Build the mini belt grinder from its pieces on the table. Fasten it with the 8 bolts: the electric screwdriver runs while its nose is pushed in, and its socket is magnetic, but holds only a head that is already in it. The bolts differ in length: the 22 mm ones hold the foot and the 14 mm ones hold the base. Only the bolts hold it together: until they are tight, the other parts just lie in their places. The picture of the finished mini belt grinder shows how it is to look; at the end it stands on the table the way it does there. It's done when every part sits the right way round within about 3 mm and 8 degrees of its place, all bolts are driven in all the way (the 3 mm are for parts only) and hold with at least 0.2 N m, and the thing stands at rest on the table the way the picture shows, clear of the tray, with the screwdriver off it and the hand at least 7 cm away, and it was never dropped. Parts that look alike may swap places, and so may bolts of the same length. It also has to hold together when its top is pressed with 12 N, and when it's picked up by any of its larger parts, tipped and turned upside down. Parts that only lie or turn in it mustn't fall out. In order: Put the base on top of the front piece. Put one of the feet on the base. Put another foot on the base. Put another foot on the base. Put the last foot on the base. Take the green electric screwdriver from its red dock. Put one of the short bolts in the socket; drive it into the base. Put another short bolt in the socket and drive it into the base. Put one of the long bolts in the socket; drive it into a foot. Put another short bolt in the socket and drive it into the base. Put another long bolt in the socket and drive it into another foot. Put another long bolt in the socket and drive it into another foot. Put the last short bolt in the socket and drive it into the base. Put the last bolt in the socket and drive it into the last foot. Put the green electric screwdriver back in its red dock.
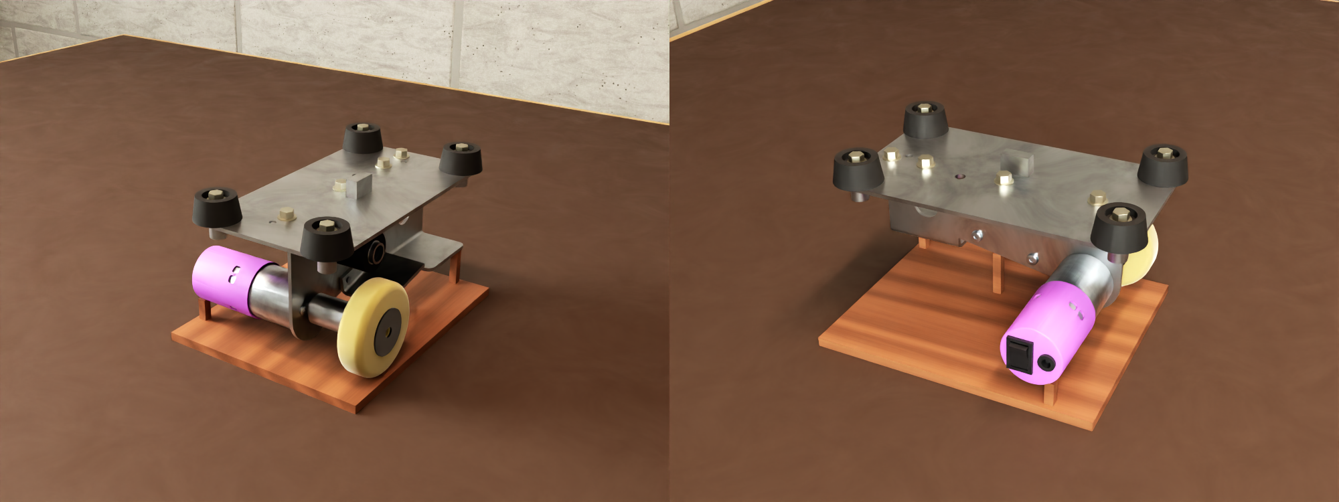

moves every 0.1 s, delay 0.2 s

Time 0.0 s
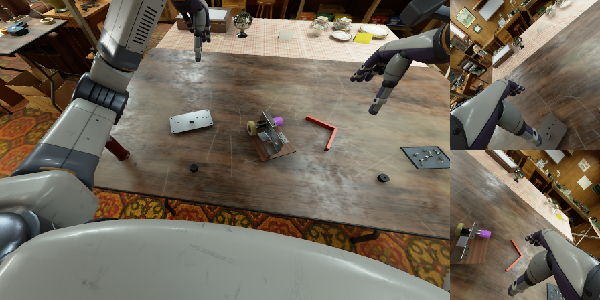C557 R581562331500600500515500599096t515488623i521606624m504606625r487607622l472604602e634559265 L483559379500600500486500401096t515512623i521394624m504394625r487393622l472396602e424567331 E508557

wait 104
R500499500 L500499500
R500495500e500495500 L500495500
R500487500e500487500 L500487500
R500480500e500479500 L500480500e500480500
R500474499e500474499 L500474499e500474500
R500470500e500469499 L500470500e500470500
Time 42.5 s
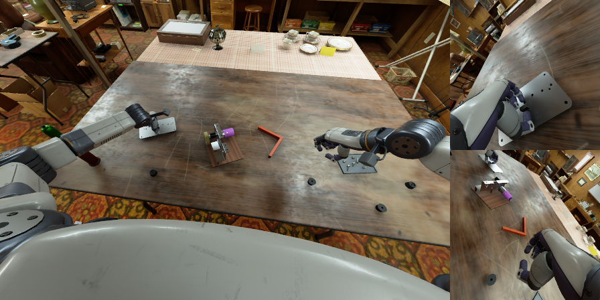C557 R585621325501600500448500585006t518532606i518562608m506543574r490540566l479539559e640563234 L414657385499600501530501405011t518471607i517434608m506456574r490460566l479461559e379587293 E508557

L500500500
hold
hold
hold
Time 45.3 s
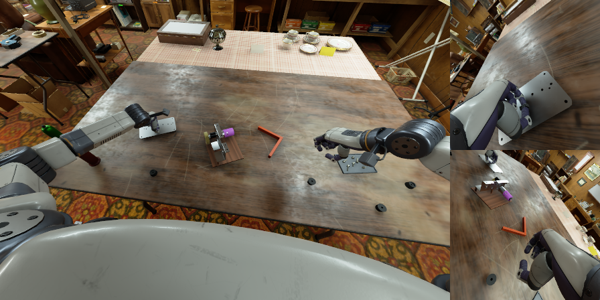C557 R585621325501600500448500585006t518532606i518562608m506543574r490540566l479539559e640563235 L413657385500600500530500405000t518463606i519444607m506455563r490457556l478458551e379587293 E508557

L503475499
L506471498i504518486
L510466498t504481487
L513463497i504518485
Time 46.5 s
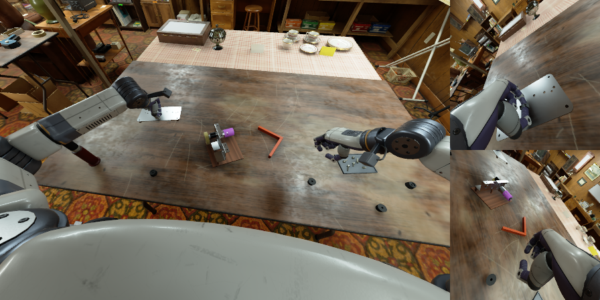C557 R585621325501600500448500585006t518532606i518562608m506543574r490540566l479539559e640563234 L428628381500600500514500401000t517462606i519444608m506455563r490457556l478458551e376579293 E508557

L524493492500516500500
L524493492500516499500
L524495492500516499500
L523497492500517500500
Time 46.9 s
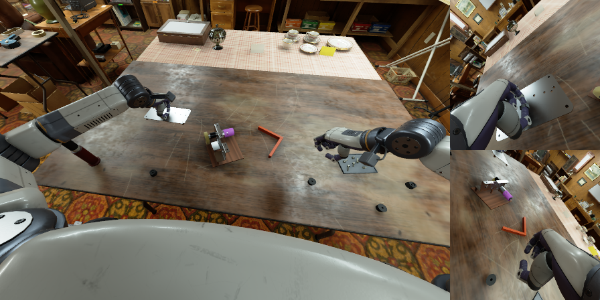C557 R585621325501600500448500585006t518532606i518562608m506543574r490540566l479539559e640563234 L438626377499600500491500400000t517462606i519444608m506455563r490457556l478458551e376578294 E508557

L523498491500516500500
L523498491500516500500t504481488
L523498492500516500500
L523498493500516499500
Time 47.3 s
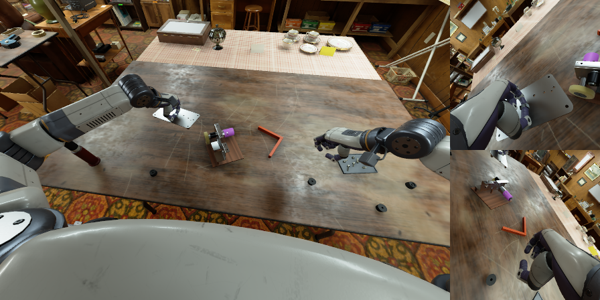C557 R585621325501600500448500585006t518532606i518562608m506543574r490540566l479539559e640563234 L448625374499600500468500405000t517462606i519444608m506455563r490457556l478458551e377578296 E508557

L523498492500516499500
L523498491500517500500
L524498491500517500500
L524498492500516500500i504518484
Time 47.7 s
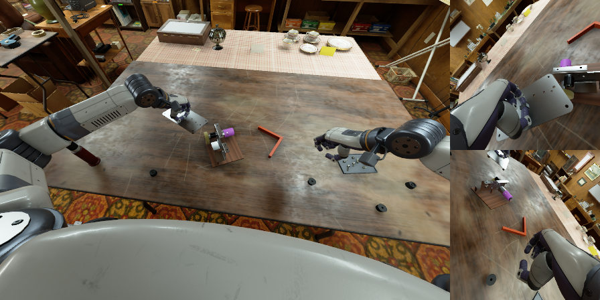C557 R585621325501600500448500585006t518532606i518562608m506543574r490540566l479539559e640563234 L457624371500600500447499415000t517462606i519444608m506455563r490457556l478458551e379579298 E508557

L524499492500516499500
L523499492500516499500e509500510
L523498492500516500500
L522498492500516500500
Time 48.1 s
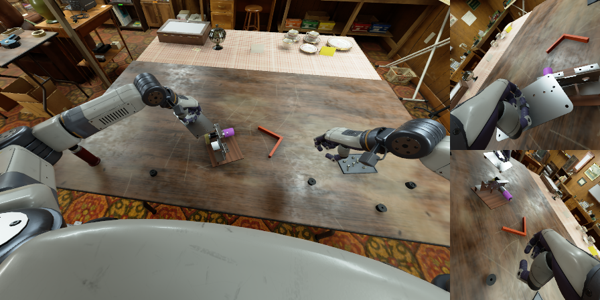C557 R585621325501600500448500585006t518532606i518562608m506543574r490540566l479539559e640563234 L467624367499600500428499430000t517462606i519444608m506455563r490457556l478458551e383581302 E508557

L523498492500516500500
L522499492500515500500
L521499493500514499500
L520500493500513499500
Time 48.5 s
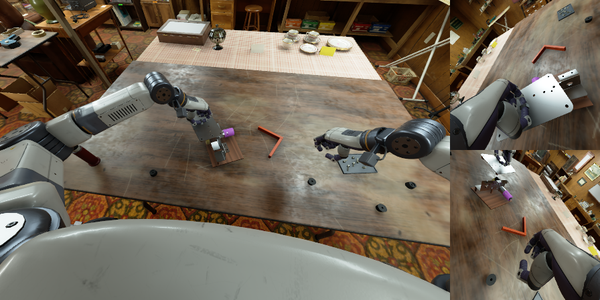C557 R585621325501600500448500585006t518532606i518562608m506543574r490540566l479539559e640563234 L476624364499600500414499449000t517462606i519444608m506455563r490457556l478458551e388582307 E508557

L520503493500510499500
L520506493500507500500
L519508493500504500500t504482488
L516509493
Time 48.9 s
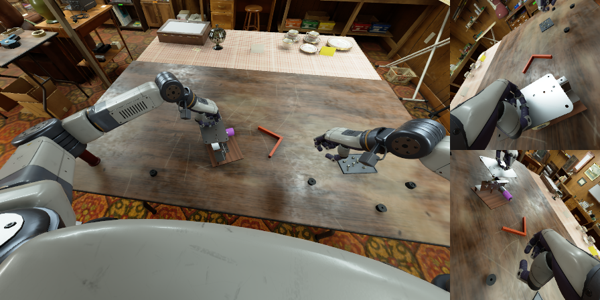C557 R585621325501600500448500585006t518532606i518562608m506543574r490540566l479539559e640563234 L485625361500600500406500465000t517462606i519444608m506455563r490457556l478458551e393584310 E508557

L513508494
L510506496
L506503498
L502501499
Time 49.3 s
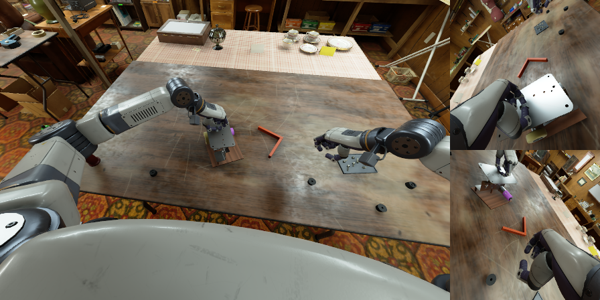C557 R585621325501600500448500585006t518532606i518562608m506543574r490540566l479539559e640563234 L491629358499600500405499468000t517462606i519444608m506455563r490457556l478458551e397586312 E508557

hold
Lt504482489
hold
hold
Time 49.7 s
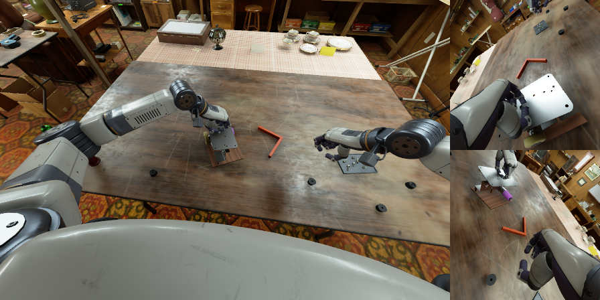C557 R585621325501600500448500585006t518532606i518562608m506543574r490540566l479539559e640563234 L493630358500600500405500468000t517462606i519444608m506455563r490457556l478458551e399587313 E508557

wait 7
Li504519483
hold
hold
hold
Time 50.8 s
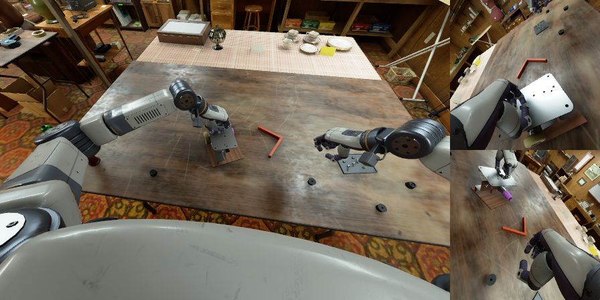C557 R585621325501600500448500585006t518532606i518562608m506543574r490540566l479539559e640563234 L493630358500600500405500468000t517462606i519444608m506455563r490457556l478458551e398587313 E508557

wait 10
Li504519483
hold
hold
hold
hold
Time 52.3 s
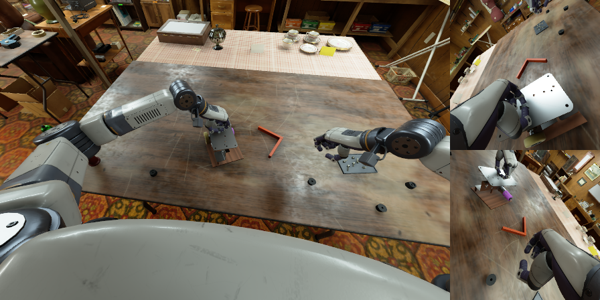C557 R585621325501600500448500585006t518532606i518562608m506543574r490540566l479539559e640563234 L493630358500600500405500468000t517462606i519444608m506455563r490457556l478458551e398587313 E508557

Lt504482490
hold
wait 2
Lt504482489
hold
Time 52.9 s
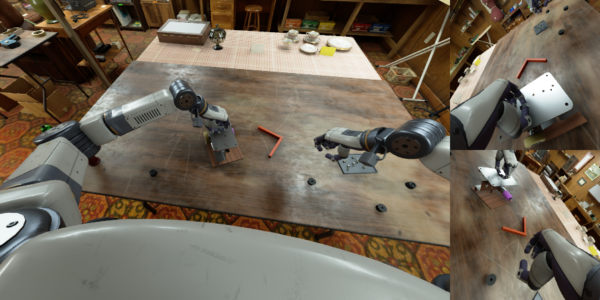C557 R585621325501600500448500585006t518532606i518562608m506543574r490540566l479539559e640563234 L493630358500600500405500468000t518462606i519444608m506455563r490457556l478458551e398587313 E508557

hold
hold
hold
hold
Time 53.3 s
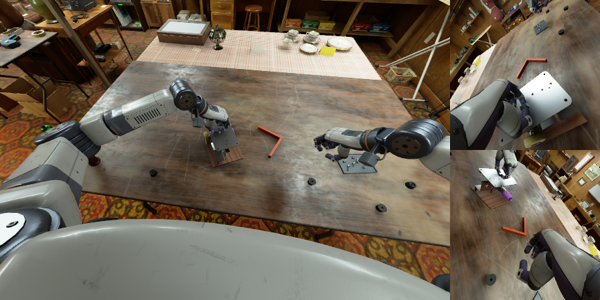C557 R585621325501600500448500585006t518532606i518562608m506543574r490540566l479539559e640563234 L493630358500600500405500468000t518463606i519444607m506455563r490457556l478458551e398587313 E508557

hold
hold
hold
hold
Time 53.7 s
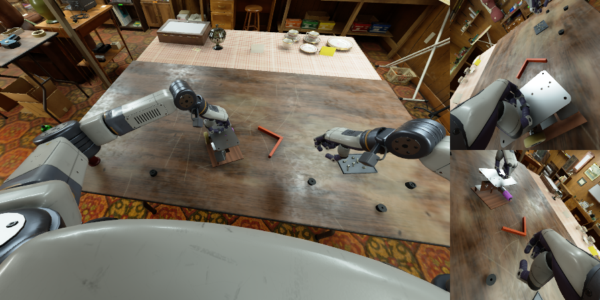C557 R585621325501600500448500585006t518532606i518562608m506543574r490540566l479539559e640563234 L493630358500600500405500468000t519463606i519444607m506455563r490457556l478458551e398587313 E508557

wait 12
Lt502482489
hold
hold
hold
hold
